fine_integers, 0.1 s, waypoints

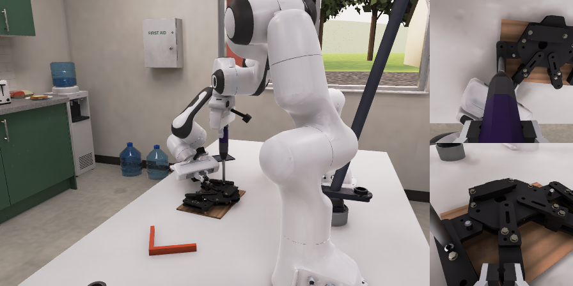R 490 -98 48, -76 54 -37, 58 82 1, 4. L 419 -125 236, 2 0 -100, 0 100 0, 34. Camera 18 1080 545, 33 -91 -26, -94 -34 -1
49040,-9793,4822,-5922,-18803,-4091,399,41924,-12504,23642,15,31199,-74,3373

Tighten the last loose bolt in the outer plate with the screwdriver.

48978,-9805,4587,-5972,-18834,-4068,671,41824,-12491,23145,17,31311,-8,2392
